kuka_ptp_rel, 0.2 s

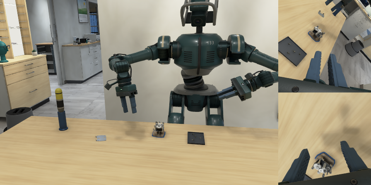R joints 71 57 -67 84 -95 83 65, 539 -332 144, 15 19 -97, -62 -74 -24, 60. L joints 53 57 -60 108 -55 46 -31, 443 88 200, 8 -92 -38, -84 -27 47, 15. Torso joints 359. Base. Camera 1529 -83 530, -94 -19 -28, -19 98 -3

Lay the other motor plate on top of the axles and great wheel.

R: PTP_REL {A1 -0.10, A2 0.00, A3 0.09, A4 -0.62, A5 0.02, A6 0.07, A7 2.22}
